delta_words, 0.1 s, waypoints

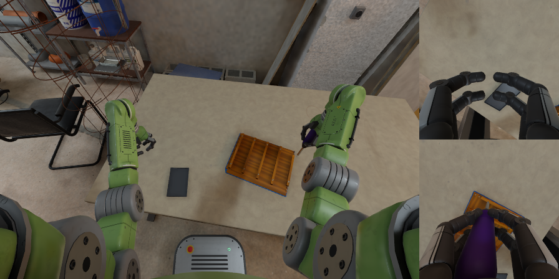R 440 644 420, -1 100 -2, 11 -2 -99, 8, tips 19 -19 145, 18 5 145, -18 6 145, -18 -20 145. L -302 688 407, 0 100 0, 82 0 57, 12, tips 19 14 131, 18 -14 131, -18 -14 131, -18 14 131. Base. Head 0 56. Camera 1600, 0 83 56, 100 0 0

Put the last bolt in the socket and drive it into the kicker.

R left 1 down 14 near 1 tipaway 0 close 8t497515494i507474483m508478487r508527487 L left 1 close 1t500499500i500500500m500500500r500500500 B500500500 E500502
